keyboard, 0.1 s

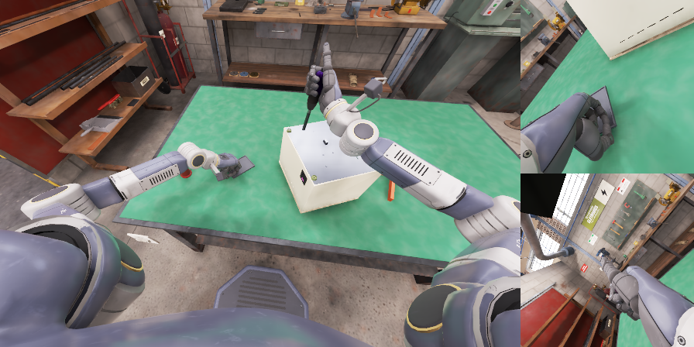R 102 220 490, -87 -17 46, 48 -14 87, 0, tips 65 95 80, 22 35 63, 6 31 58, -11 28 52, -28 41 70. L -120 617 426, 0 100 0, -72 0 -69, 0, tips 18 -41 105, 20 -52 106, 6 -45 62, -10 -43 56, -22 -41 51. Base. Camera 1380, 0 82 58, 100 0 0

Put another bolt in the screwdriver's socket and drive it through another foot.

L> d1 w1
